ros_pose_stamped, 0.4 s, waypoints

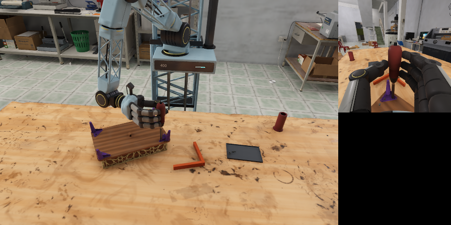R 623 -30 195, 45 89 2, 89 -45 -2, 29, tips 0 -28 176, 30 25 178, 0 25 178, -30 22 178. Camera 1359 60 702, -83 -6 -56, -8 100 2
pose: {position: {x: 0.6231, y: -0.0302, z: 0.1947}, orientation: {x: -0.598, y: -0.361, z: -0.604, w: 0.382}}
gripper: {position: 0.0291}
thumb: {thumb_x: 0.0000, thumb_y: -0.0275, thumb_z: 0.1758}
index: {index_x: 0.0303, index_y: 0.0247, index_z: 0.1780}
middle: {middle_x: 0.0000, middle_y: 0.0248, middle_z: 0.1781}
ring: {ring_x: -0.0303, ring_y: 0.0221, ring_z: 0.1779}

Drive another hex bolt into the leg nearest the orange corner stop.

pose: {position: {x: 0.6232, y: -0.0299, z: 0.1914}, orientation: {x: -0.599, y: -0.362, z: -0.604, w: 0.381}}
gripper: {position: 0.0145}
thumb: {thumb_x: 0.0000, thumb_y: -0.0049, thumb_z: 0.1674}
index: {index_x: 0.0303, index_y: 0.0116, index_z: 0.1741}
middle: {middle_x: 0.0000, middle_y: 0.0122, middle_z: 0.1744}
ring: {ring_x: -0.0303, ring_y: 0.0113, ring_z: 0.1741}
